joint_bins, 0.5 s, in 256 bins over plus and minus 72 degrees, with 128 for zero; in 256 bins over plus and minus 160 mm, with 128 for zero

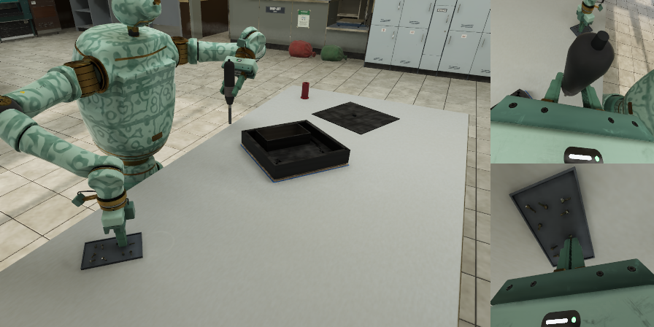R joints 111 76 -121 95 112 -78 0, 466 -479 778, 1 0 -100, -66 75 -1, 2. L joints 99 38 -68 105 132 -75 -4, 501 13 1054, 0 -77 -64, -100 0 0, 35. Torso joints 225. Base. Camera 1085 -910 1407, -43 75 -50, 87 49 0

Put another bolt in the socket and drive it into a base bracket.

131 137 138 148 129 130 97 0 128 128 128 128 128 128 128 0 128 128 128 128
